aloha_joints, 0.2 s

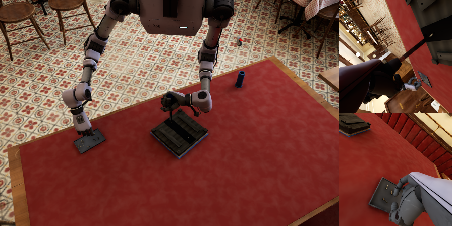R joints -13 35 97 52 -56 -36, 374 -413 39, -7 -5 -100, 83 55 -9, 5, tips 16 32 108, 22 61 109, 5 43 74, -11 40 66, -27 38 59. L joints -18 -5 98 -110 91 -15, 302 -33 190, 57 -81 -14, 82 54 21, 0, tips 35 -63 104, 21 -37 68, 5 -37 68, -11 -32 64, -25 -30 62. Torso joints 546. Base. Camera 1161 96 1205, -63 -6 -77, -9 100 0
[-0.307, -0.091, 1.719, -1.911, 1.583, -0.257, 0.00, 0.035, -0.063, 0.104, 0.021, -0.037, 0.068, 0.005, -0.037, 0.068, -0.011, -0.032, 0.064, -0.025, -0.030, 0.062, -0.230, 0.603, 1.693, 0.912, -0.974, -0.633, 0.05, 0.016, 0.032, 0.108, 0.022, 0.061, 0.109, 0.005, 0.043, 0.074, -0.011, 0.040, 0.066, -0.027, 0.038, 0.059, 0.546, 0.000, 0.000, 0.000]

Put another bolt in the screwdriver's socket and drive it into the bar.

[-0.306, -0.090, 1.711, -1.914, 1.580, -0.260, 0.00, 0.035, -0.065, 0.102, 0.022, -0.045, 0.058, 0.005, -0.045, 0.056, -0.012, -0.040, 0.051, -0.027, -0.040, 0.047, -0.229, 0.603, 1.693, 0.912, -0.974, -0.634, 0.05, 0.016, 0.032, 0.108, 0.022, 0.061, 0.109, 0.005, 0.043, 0.074, -0.011, 0.040, 0.066, -0.027, 0.038, 0.059, 0.547, 0.000, 0.000, 0.000]
